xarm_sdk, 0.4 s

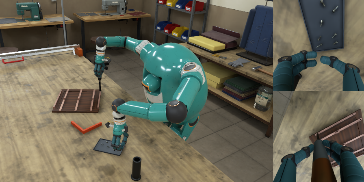R 273 -441 160, 6 1 -100, 81 58 5, 19, tips 0 -18 144, 12 17 145, -12 19 146. L 454 190 37, 1 14 -99, -88 -47 -8, 7, tips 0 13 129, 12 -11 130, -12 -11 130. Base. Camera 951 1044 890, -49 -73 -47, -84 54 5
right.set_servo_cartesian([272.7, -441.2, 160.3, 176.9, 1.8, 125.3])
right.set_gripper_position(128)
right.move_thumb(0.0, -18.3, 143.7)
right.move_index(11.5, 16.9, 145.3)
right.move_middle(-11.5, 18.8, 145.6)
left.set_servo_cartesian([453.6, 190.2, 37.3, -175.3, 6.8, -61.2])
left.set_gripper_position(46)
left.move_thumb(0.0, 12.7, 129.4)
left.move_index(11.5, -11.2, 130.3)
left.move_middle(-11.5, -11.2, 130.3)
base.move(0.0, 0.0, 0.0)

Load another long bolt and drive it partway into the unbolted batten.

right.set_servo_cartesian([272.7, -440.9, 151.2, 176.9, 1.8, 125.3])
right.set_gripper_position(30)
right.move_thumb(0.0, 9.3, 128.8)
right.move_index(11.5, -4.5, 136.2)
right.move_middle(-11.5, -5.3, 134.7)
left.set_servo_cartesian([453.9, 189.6, 37.4, -175.3, 6.8, -61.1])
left.set_gripper_position(44)
left.move_thumb(0.0, 12.8, 129.3)
left.move_index(11.5, -11.4, 130.2)
left.move_middle(-11.5, -11.3, 130.2)
base.move(0.0, -0.2, 0.0)
